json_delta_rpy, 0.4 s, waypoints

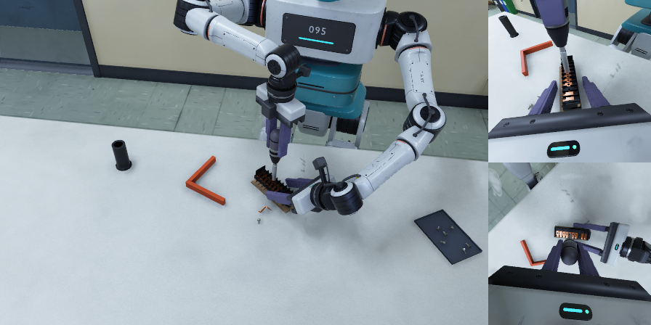R 467 -20 170, 0 -1 -100, 57 82 -1, 35. L 480 2 30, -44 -69 -58, -85 53 0, 64. Base. Camera 1307 172 961, -67 -23 -70, -32 95 0

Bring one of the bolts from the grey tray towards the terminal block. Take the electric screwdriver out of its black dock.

{"right": {"position": {"x": -14.4, "y": -10.7, "z": 23.3}, "rotation": {"roll": 0.1, "pitch": 0.0, "yaw": 0.0}, "grip": 0.20}, "left": {"position": {"x": 12.1, "y": 17.2, "z": 33.0}, "rotation": {"roll": -0.3, "pitch": -2.3, "yaw": -0.4}}}
